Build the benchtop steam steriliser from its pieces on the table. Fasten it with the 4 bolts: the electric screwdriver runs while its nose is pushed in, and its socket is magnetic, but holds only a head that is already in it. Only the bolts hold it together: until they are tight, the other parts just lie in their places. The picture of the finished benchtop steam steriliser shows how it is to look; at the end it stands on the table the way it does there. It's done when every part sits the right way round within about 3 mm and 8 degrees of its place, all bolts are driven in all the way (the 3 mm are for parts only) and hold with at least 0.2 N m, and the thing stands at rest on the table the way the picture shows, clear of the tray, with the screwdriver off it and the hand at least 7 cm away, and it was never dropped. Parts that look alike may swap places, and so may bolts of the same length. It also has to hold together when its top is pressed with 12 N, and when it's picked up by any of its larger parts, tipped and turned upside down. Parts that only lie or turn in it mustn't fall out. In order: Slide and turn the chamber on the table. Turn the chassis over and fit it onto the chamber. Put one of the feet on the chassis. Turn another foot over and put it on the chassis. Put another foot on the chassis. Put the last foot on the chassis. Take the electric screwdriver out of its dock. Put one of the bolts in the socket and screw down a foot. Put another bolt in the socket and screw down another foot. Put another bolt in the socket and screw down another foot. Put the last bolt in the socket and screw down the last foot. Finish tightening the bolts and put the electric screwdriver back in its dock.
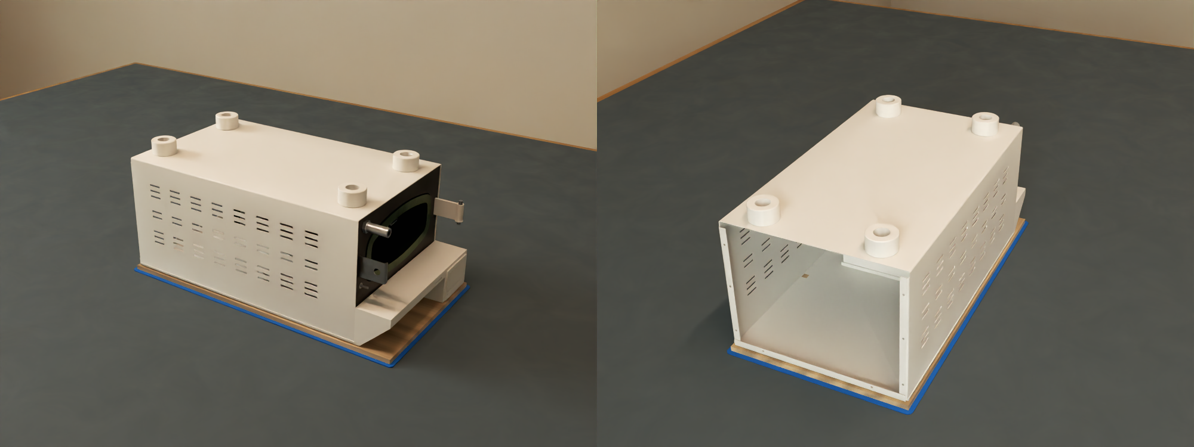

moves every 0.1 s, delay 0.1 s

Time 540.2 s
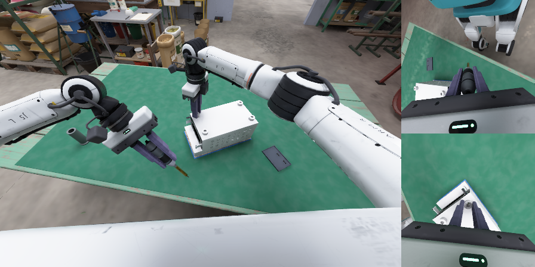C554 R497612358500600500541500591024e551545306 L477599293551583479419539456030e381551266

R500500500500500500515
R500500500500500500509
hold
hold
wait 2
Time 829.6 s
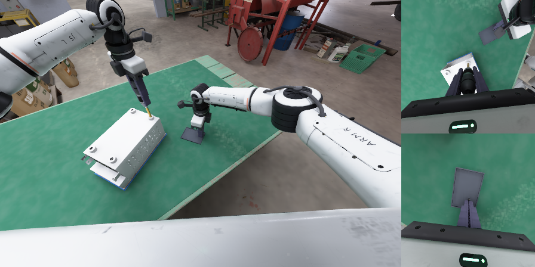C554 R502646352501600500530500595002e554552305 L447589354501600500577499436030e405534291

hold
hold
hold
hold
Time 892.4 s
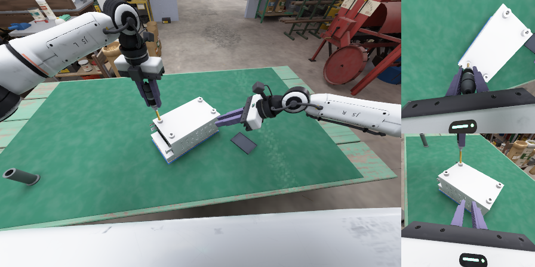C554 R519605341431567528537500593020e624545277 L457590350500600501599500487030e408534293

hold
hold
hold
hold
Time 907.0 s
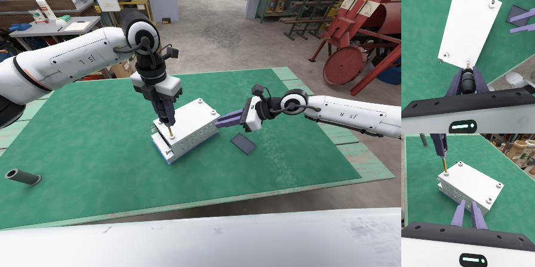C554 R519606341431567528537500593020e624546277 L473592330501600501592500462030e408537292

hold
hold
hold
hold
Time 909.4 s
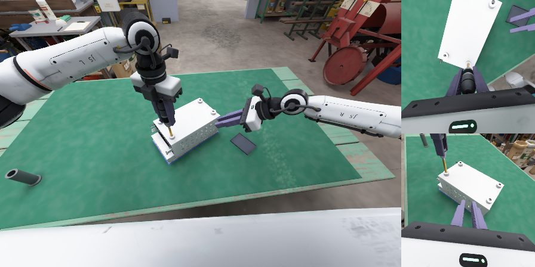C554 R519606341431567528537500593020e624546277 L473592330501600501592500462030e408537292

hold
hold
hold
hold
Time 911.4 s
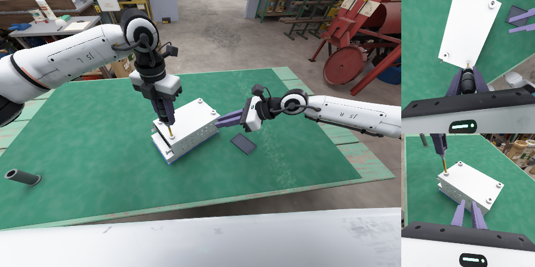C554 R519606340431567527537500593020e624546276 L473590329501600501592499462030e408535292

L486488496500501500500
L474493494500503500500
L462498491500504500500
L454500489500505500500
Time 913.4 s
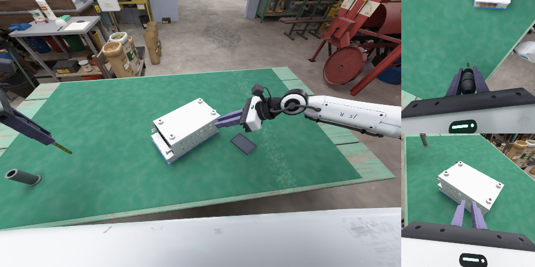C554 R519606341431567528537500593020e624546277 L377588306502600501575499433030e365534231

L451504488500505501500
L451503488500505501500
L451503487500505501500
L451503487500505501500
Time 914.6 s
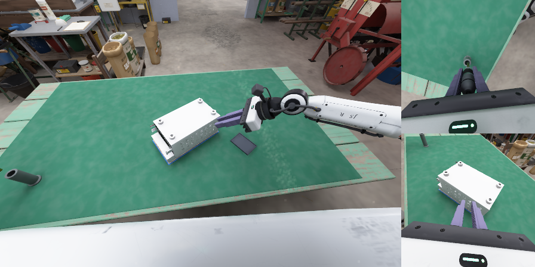C554 R520606341431567528537500593020e624546277 L322593292502600501561500421030e366534232

hold
hold
hold
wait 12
L500504500
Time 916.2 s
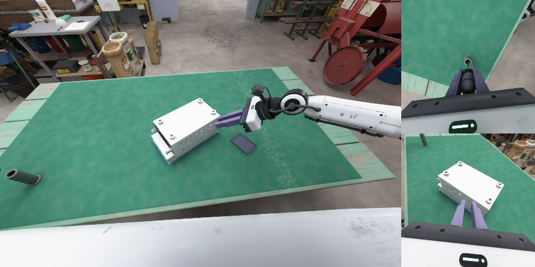C554 R519606341431567528537500593020e624546277 L322593292502600501561500421030e366534232

L499512501
L498517501
L499518500
L500519499499500501500
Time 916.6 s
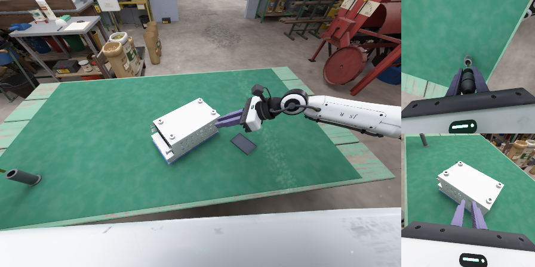C554 R520606341431567528537500593020e624546277 L322599293502600501561500421030e366535232

L500521499
L500523501
L499524501
L499524501
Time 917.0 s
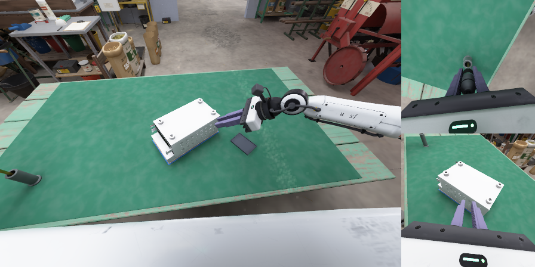C554 R520606341431567528537500593020e624546277 L321609293501600500561499421030e366537233

L500524500
L501522500
L500519499
L500512499
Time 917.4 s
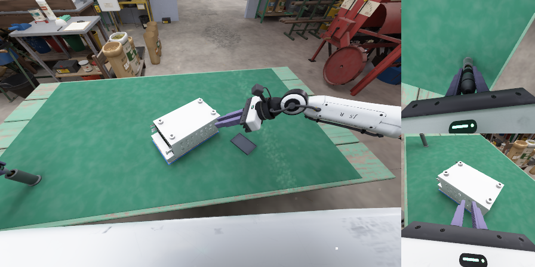C554 R520606341431567528537500593020e624546277 L321620293501600500561499421030e366540235

hold
L500499500
hold
hold
hold
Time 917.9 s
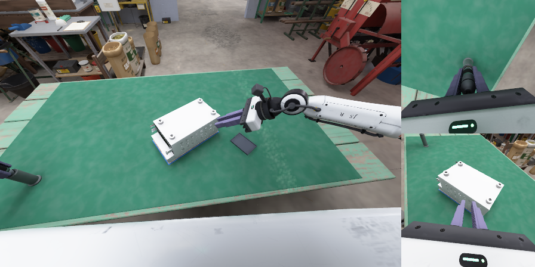C554 R520606341431567528537500593020e624546277 L321622293501600500561499421030e366540235

hold
L500500500
L500502499501500500500
L500503499
L499502500
L500502500
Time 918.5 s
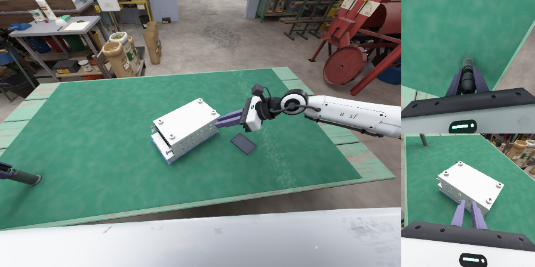C554 R519606341431567528537500593020e624546277 L321623293501600501561500421030e366541235

L500502500
hold
L499502500
L499503500
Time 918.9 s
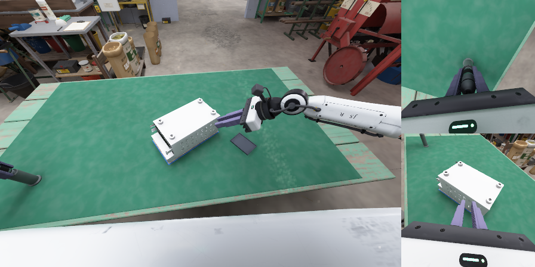C554 R519606341431567528537500593020e624546277 L321624293501600501561500421030e366541235

L500500500500500500500
hold
hold
hold
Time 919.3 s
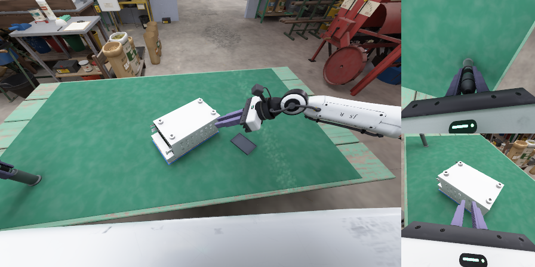C554 R519606341431567528537500593020e624546277 L321624293501600501561500421030e366541235

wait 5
L499500500500500500518
hold
hold
hold
hold
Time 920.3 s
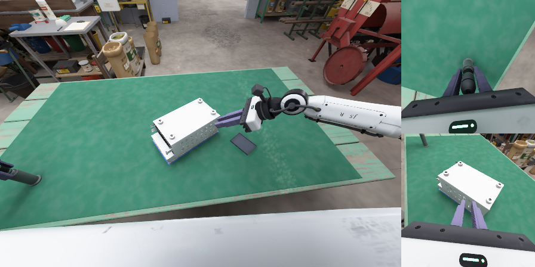C554 R519606341431567528537500593020e624546277 L321624293501600501561500421048e366541235

hold
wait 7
L500496500
L499486500
L499473500
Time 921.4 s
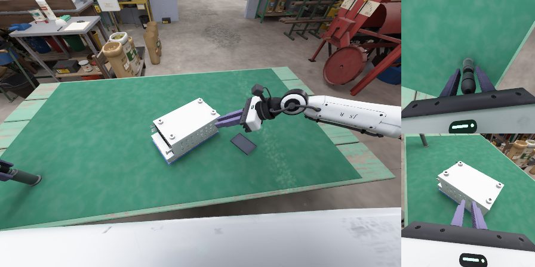C554 R519606341431567528537500593020e624546277 L321623293501600501561500421048e366540235

L500460499
L501453499
L500453499
L500459500
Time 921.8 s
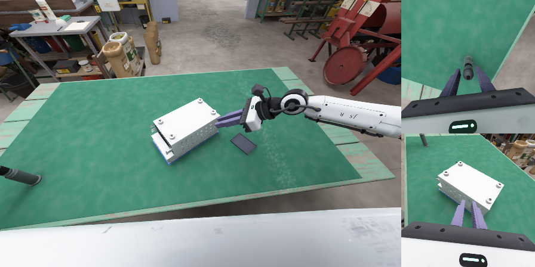C554 R519606341431567528537500593020e624546277 L321604292501600501561500421048e365536232

L501470501
L501482501
L500492500
hold
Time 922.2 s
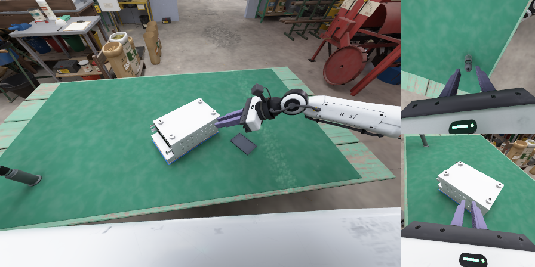C554 R519606341431567528537500593020e624546277 L321593292501600501561500421048e366535233

hold
hold
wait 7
R500498500
R500491500
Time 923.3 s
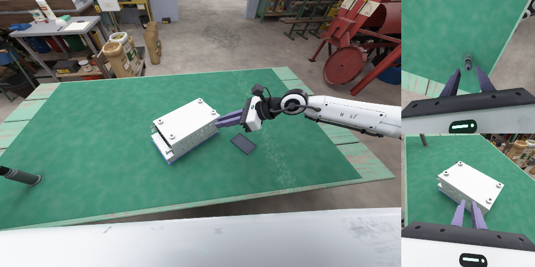C554 R519606341431567528537500593020e624546277 L321593292501600501561500421048e366535233

R500483500
R500474500
R499468500
R499466500
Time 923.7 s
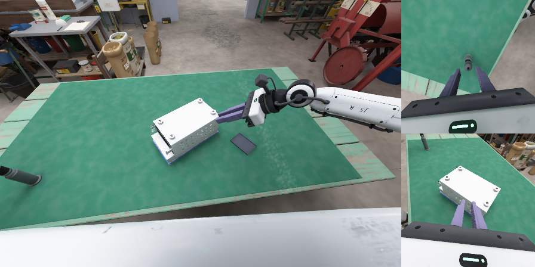C554 R519595341431567528537500593020e625542276 L321593292501600501561500421048e366535233

R499469499
R500476499
R500485499
R500492500
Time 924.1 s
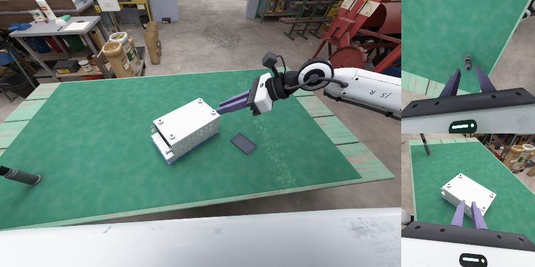C554 R519585340431567528537500593020e625539276 L321593292501600501561500421048e366535233

R500498500
hold
hold
hold
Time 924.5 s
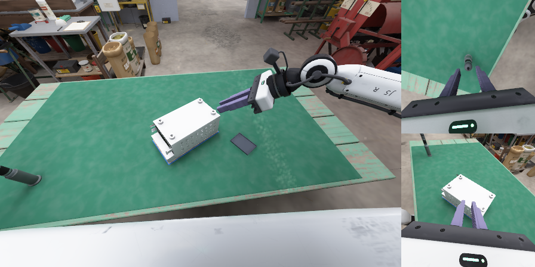C554 R519584340431567528537500593020e625539276 L321593292501600501561500421048e366535233

hold
hold
hold
hold
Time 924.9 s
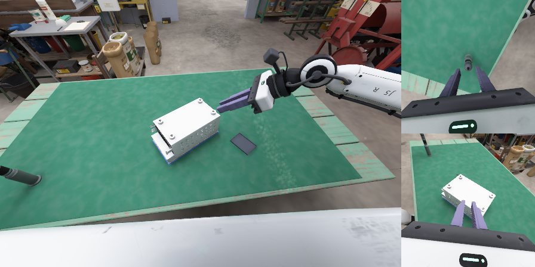C554 R519584340431567527537500593020e625539276 L321593292501600501561500421048e366535233

hold
hold
hold
hold
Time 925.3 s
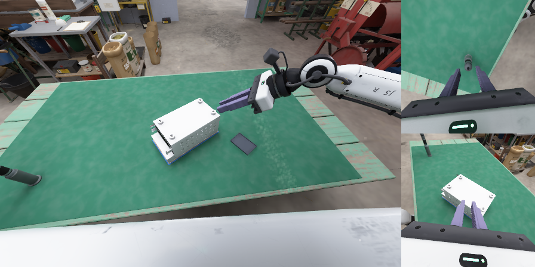C554 R519584340431567527537500593020e625539276 L321593292501600501561500421048e366535233

done
